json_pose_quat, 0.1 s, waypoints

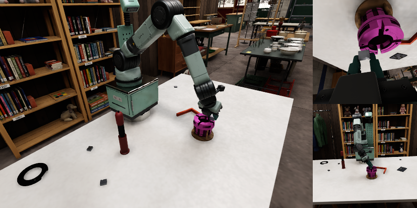R 489 68 145, 5 54 -84, -100 9 0, 25. Camera 724 -660 628, -55 67 -50, 78 63 -3
{"arm": {"position": [0.489, 0.068, 0.145], "rotation": [0.209, -0.646, 0.709, 0.192], "gripper": 0.025}}

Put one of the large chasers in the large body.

{"arm": {"position": [0.488, 0.071, 0.137], "gripper": 0.000}}
